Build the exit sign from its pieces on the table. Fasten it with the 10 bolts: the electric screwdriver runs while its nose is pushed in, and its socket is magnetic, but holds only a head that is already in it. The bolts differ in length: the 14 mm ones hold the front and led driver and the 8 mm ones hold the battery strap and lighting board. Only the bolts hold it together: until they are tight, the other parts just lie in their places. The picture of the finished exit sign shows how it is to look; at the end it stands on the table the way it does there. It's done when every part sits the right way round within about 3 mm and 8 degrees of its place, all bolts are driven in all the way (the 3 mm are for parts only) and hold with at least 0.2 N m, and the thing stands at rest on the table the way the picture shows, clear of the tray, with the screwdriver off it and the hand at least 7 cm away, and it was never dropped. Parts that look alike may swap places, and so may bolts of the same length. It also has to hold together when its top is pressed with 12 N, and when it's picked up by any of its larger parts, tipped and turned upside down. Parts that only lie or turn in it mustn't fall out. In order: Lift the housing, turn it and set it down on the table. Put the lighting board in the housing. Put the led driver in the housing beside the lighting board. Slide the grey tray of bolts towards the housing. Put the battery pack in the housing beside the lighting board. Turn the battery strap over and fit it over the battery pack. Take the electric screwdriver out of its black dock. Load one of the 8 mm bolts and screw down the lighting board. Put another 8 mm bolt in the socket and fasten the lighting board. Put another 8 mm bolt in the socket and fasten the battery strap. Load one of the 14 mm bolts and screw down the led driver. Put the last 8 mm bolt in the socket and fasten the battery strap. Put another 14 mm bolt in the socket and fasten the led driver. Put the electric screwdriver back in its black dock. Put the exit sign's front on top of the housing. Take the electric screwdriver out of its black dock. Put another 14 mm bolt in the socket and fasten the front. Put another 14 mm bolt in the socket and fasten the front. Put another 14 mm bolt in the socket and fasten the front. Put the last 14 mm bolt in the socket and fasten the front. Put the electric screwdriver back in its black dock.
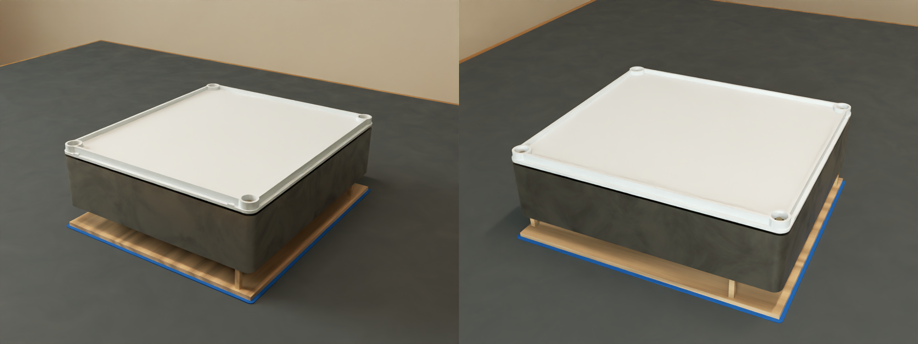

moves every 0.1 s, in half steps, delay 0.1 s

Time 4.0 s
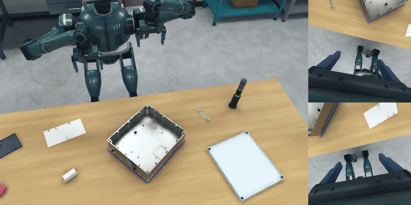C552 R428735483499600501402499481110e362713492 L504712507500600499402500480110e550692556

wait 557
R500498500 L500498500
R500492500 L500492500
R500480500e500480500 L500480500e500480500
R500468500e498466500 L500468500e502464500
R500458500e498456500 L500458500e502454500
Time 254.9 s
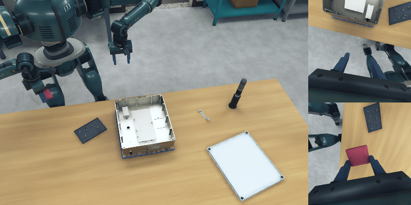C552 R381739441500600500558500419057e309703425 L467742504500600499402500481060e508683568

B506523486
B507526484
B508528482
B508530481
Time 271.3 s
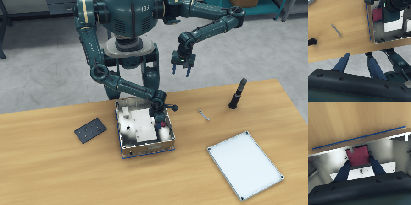C552 R516795445500600500520500402057e444726468 L543742486500600499403500522060e606683528

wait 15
R502500500
hold
R502500500
R502502498
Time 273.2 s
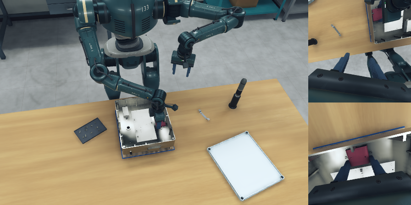C552 R516794445500600500520500402057e444726468 L543742486500600499403500522060e606683528

R502506498
R500508500
hold
R500500500
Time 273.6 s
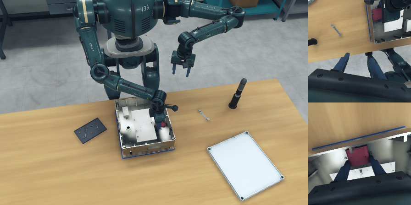C552 R516795445500600500520500402057e445726469 L543742486500600499403500522060e606683528

hold
hold
hold
hold
hold
hold
hold
hold
hold
hold
hold
hold
hold
hold
hold
hold
hold
R500500498500502500500
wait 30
R502502498
R506500499
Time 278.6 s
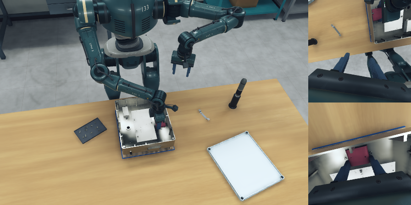C552 R516795445500600500520500402057e445726469 L543742486500600499403500522060e606683528

R500500500500500500500
hold
hold
hold
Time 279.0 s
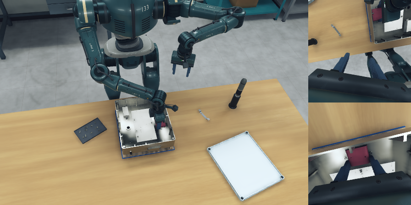C552 R516795445500600500520500402057e445726469 L543742486500600499403500522060e606683528

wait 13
R502500500
R504500500
R506502501
R500500500
R502500500
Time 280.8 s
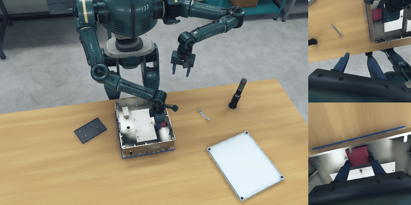C552 R516795445500600500520500402057e445726469 L543742486500600499403500522060e606683528

hold
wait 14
R506500501
R510500501
R500500500500500500500
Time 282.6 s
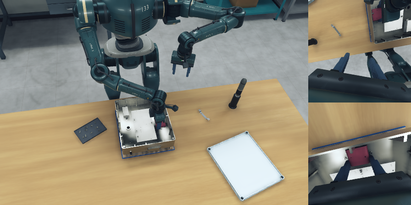C552 R516795445500600500520500402057e445726469 L543742486500600499403500522060e606683528

hold
hold
hold
hold
hold
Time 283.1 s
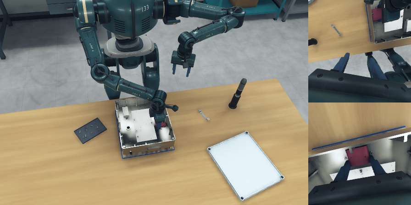C552 R516795445500600500520500402057e445726469 L543742486500600499403500522060e606683528

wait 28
R502500498
R502500496
R500500500
R502500498
hold
